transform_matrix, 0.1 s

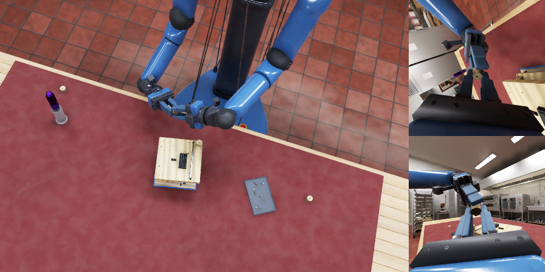R 452 -155 202, 55 72 42, 75 -65 14, 22. L 463 -143 222, -13 -83 -55, 51 42 -75, 22. Base. Camera 1170 51 1660, -41 -4 -91, -29 95 9
right matrix: -0.375 0.747 0.550 0.452 -0.238 -0.651 0.721 -0.155 0.896 0.139 0.421 0.202; gripper: 0.022
left matrix: -0.853 0.505 -0.132 0.463 0.377 0.420 -0.826 -0.143 -0.362 -0.754 -0.549 0.222; gripper: 0.022
base: 0.000 0.000 0.000

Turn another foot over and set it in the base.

right matrix: -0.374 0.746 0.551 0.452 -0.238 -0.651 0.721 -0.155 0.897 0.139 0.421 0.202; gripper: 0.035
left matrix: -0.853 0.505 -0.135 0.463 0.379 0.420 -0.825 -0.143 -0.360 -0.754 -0.549 0.222; gripper: 0.012
